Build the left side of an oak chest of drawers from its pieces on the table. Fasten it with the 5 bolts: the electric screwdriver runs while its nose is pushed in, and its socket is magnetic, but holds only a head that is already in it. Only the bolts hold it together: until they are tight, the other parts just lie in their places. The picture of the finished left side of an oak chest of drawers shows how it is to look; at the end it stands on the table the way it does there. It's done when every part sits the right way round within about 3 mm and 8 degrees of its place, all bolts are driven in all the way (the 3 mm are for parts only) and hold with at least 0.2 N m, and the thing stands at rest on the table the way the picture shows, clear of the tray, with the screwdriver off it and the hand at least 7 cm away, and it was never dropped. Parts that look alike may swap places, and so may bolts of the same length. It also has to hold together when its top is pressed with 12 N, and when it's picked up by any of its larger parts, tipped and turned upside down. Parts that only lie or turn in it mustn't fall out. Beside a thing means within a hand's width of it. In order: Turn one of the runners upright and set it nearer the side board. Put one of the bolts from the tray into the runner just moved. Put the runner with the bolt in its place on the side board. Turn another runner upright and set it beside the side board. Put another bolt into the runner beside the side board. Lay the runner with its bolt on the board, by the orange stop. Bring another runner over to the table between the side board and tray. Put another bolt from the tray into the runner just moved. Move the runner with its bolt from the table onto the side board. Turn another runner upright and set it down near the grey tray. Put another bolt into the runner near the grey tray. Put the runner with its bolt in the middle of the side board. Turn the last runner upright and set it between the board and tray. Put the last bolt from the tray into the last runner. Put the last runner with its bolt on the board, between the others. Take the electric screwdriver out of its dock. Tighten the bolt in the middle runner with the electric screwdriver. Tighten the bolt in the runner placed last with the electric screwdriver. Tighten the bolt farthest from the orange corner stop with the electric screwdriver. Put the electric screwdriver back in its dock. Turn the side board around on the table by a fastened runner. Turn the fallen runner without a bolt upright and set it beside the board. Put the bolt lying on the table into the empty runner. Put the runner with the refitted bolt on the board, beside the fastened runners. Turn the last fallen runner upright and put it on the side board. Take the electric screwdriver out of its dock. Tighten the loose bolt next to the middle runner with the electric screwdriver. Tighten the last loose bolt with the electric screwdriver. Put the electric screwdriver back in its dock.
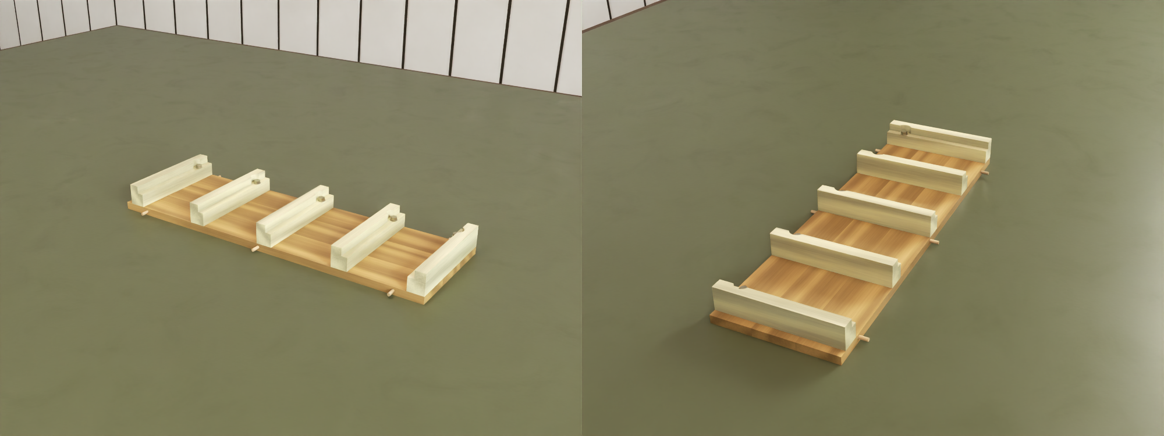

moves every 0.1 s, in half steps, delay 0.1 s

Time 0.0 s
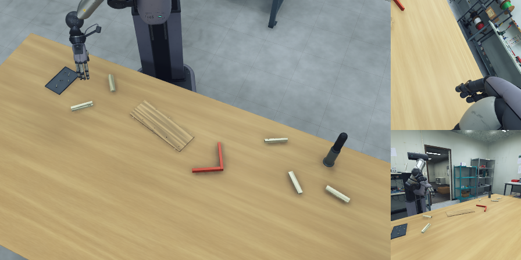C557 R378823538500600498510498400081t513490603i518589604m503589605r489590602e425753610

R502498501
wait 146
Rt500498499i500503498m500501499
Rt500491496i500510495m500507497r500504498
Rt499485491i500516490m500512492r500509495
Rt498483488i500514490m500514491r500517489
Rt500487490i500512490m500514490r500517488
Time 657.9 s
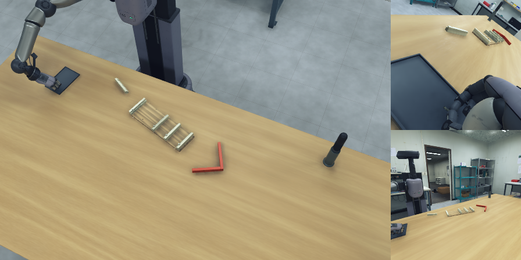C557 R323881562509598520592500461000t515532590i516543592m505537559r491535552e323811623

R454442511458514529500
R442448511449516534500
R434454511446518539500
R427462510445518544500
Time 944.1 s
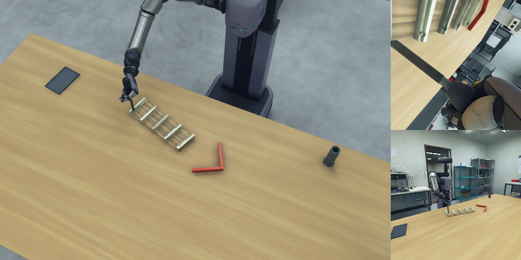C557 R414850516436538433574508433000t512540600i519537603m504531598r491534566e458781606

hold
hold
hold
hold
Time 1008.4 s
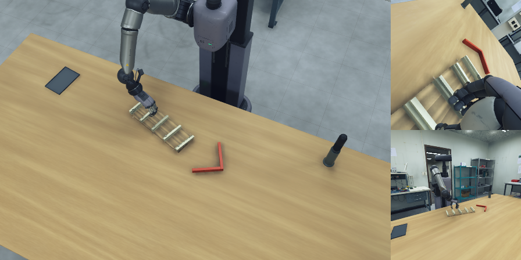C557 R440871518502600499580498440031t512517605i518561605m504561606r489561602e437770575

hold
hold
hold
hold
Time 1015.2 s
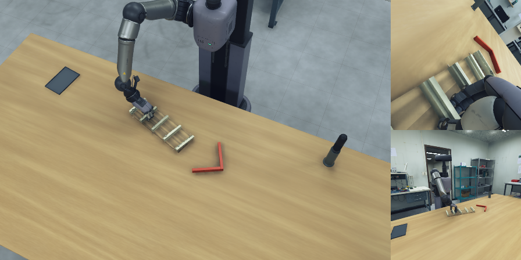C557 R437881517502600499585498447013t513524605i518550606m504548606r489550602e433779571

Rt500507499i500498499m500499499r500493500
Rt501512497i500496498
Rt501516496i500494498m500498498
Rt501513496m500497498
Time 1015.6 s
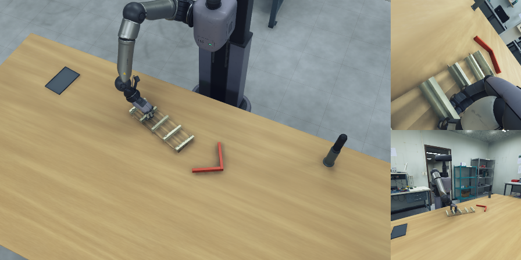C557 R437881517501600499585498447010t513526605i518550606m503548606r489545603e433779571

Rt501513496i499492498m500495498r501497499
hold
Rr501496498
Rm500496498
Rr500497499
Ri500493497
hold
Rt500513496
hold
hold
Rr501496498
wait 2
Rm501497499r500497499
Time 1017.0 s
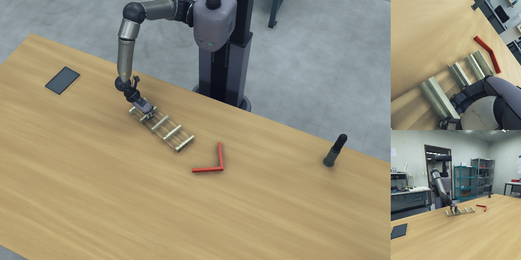C557 R437881517501600499585498447010t513526605i518550605m504548606r489545603e433779571

hold
hold
hold
Rr501496498
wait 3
Rr501497499
hold
R502496501
R502488501
R503478502r500496498
R504464501500504500500
R504454501500510500500e510466520
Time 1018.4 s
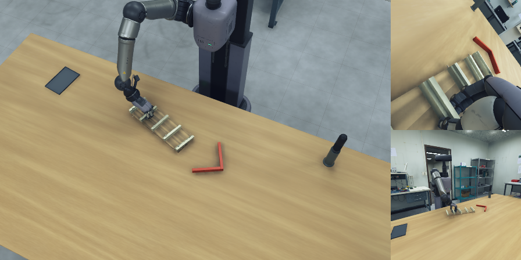C557 R437879517502600499585498447010t513526605i518550605m504548606r489545603e434777571

R504446501500522500500
R503444502500536500500i500494498
R502446501500544500500m500496498
R502452501500548500500e512454537
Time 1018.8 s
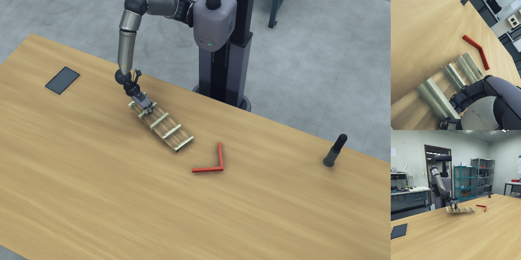C557 R437871518501600499575498434011t512526605i518549605m504548606r488547603e436770576

R502460501500550500500r502493497
R502466501500552500500
R504472501500552500500
R504474501500552500500t502514496i499493498r500496498
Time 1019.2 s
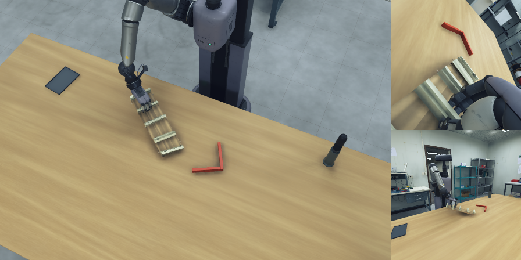C557 R437865518501600499554498416008t512527604i518548605m504548605r490546603e438763581

R506478502502550501500e502478534
R505480504502550501500
R503482502500550500500
R502482501500552500500
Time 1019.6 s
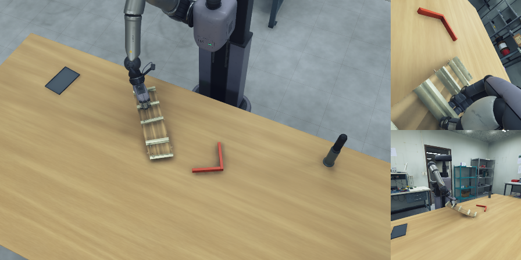C557 R437862519501600499528499404008t512527604i517548605m504548606r489547603e438760587

R503484502500552500500r501495498
R505488504500550500500
R505490504500550500500t501512497
R503490502499550502500
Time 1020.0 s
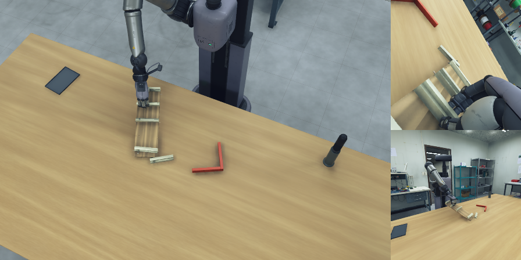C557 R438860520501600499499499400008t512527604i517548605m504548606r489547603e431762594

R502488501499552502500
R503488500499552502500t501512496
R503490500499552502500
R504494501499550502500
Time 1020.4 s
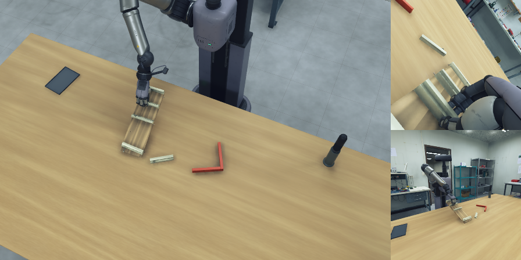C557 R438859520500600499470499405008t513528604i517549606m504548606r489547603e427766596

R504496501499550502500i500493497
R504496501499550502500
R504496501500550500500
R504496501500550500500t500511497
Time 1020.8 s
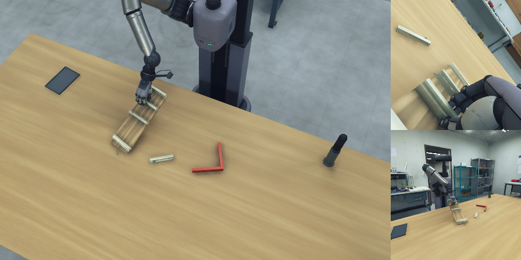C557 R439859521500600499442500419008t513528604i518549605m504548606r489547603e429766592

R503496502500552500500
R503498502500552500500
R503500502500550500500
R504502501499550502500t499511496
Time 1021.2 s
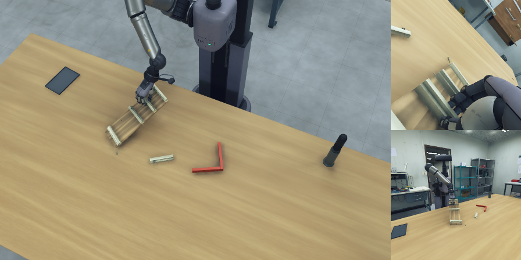C557 R439859522501600499423500436008t513528604i518549605m504548606r489547603e433765587

R504502501499550502500
R504504501499550502500
R504504501500550500500
R503506502500552500500
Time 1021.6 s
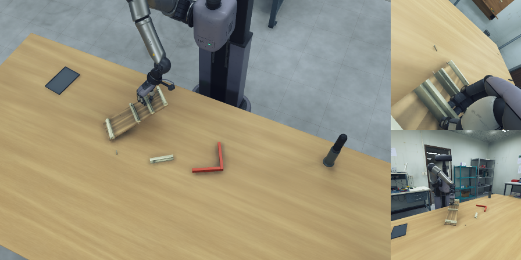C557 R440860522500600499408500460008t512527604i518548605m504548606r489547603e437765581

R503506502502552501500
R505508504502552501500i500495498e516514465
R506510502500550500500
R504512501500550500500t501512497
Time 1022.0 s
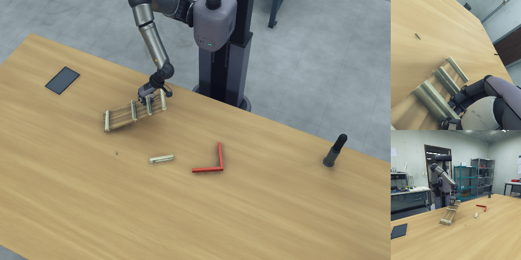C557 R441861522500600499401500488008t511527604i518548605m504548606r489548603e440767575

R504514501500550500500
R504514501500550500500
R504516501500550500500
R503518502500550500500t502513496i499496499e507528470
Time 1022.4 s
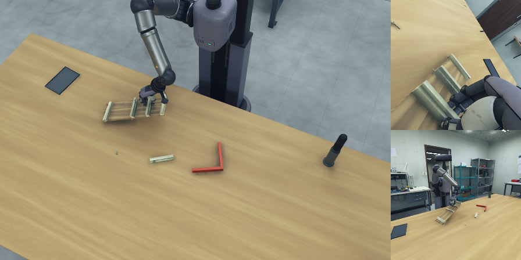C557 R442864522501600499402501520008t511527605i518547604m504548605r489548603e443770570

R503520502500548500500
R502522501499546502500
R504524501499540502500
R504526501500536500500
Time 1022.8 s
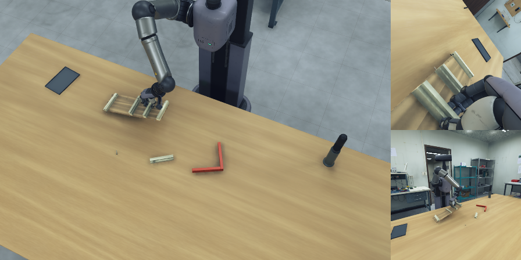C557 R443868522500600499410501543008t511527604i517547605m504548605r489547603e444774565

R503524502500530500500
R503522502500522500500
R503512502500514500500
hold
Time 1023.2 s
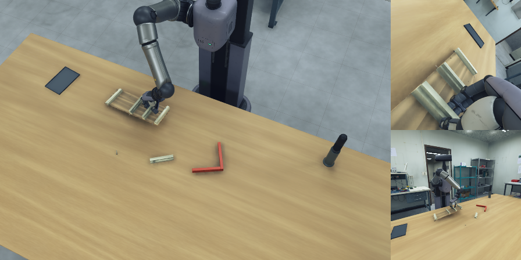C557 R443872522500600499416501554008t511527604i517547605m504548605r489547603e445778563

R502500501
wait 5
Rt503513496m500497499
hold
hold
Rt502513496
hold
hold
Rr501494498
hold
hold
hold
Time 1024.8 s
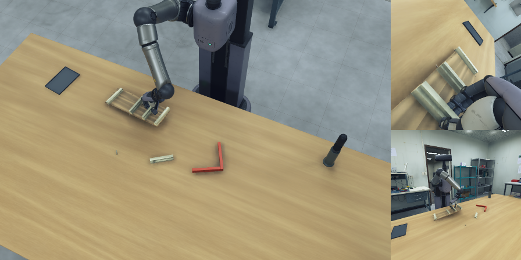C557 R443872522500600499416501554008t512527605i517547605m503548606r489547603e445778562

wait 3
Ri500497499
Rr501494497
hold
hold
Rr501495498
hold
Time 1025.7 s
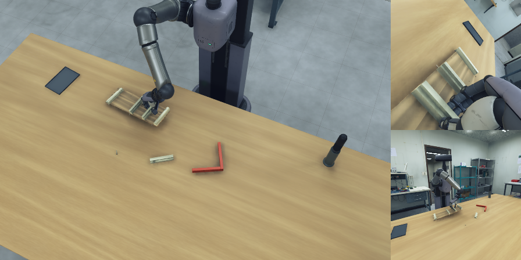C557 R443872522500600499416501554008t512527605i518547605m503547606r489547603e445778562

hold
R500500503500498503500
R498512506501492506500e498508496
R496524509504486508500
R494532511504484508500
R496528509504486508500
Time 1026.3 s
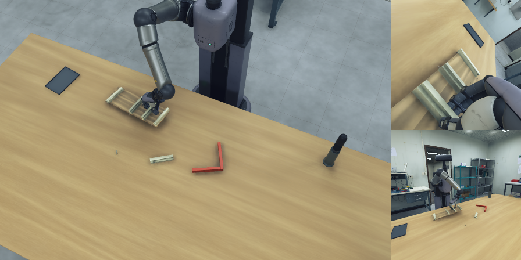C557 R442875523497600500413497549008t513527605i518548605m503547605r490546602e445780561

R498518506
Ri500495498
R500502503499498502500i500496499m500498499r500501500
Rm500498499r500501501
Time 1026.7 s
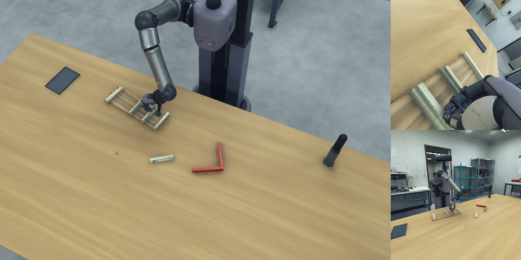C557 R441878524495600501411495546000t513537602i518545604m504545604r490542601e446781560

R502498501500500500500
hold
Rm500499500
Rr500499500
